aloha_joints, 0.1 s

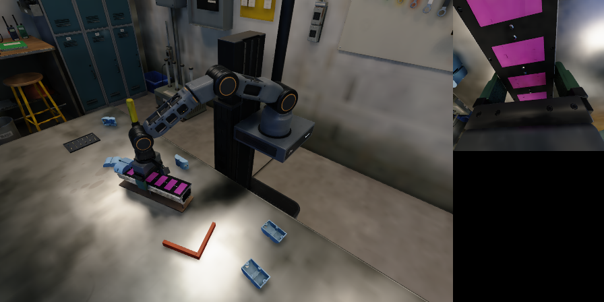R joints 110 61 61 0 59 55, -146 -562 834, -1 0 -100, 26 -96 0, 84. Torso joints 480. Base. Camera 484 -862 1476, -50 60 -62, 76 65 2
[1.918, 1.060, 1.056, 0.000, 1.023, 0.961, 0.90, 0.480, 0.000, 0.000, 0.000]

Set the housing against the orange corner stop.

[1.918, 1.060, 1.056, 0.000, 1.023, 0.961, 0.69, 0.480, 0.000, 0.000, 0.000]
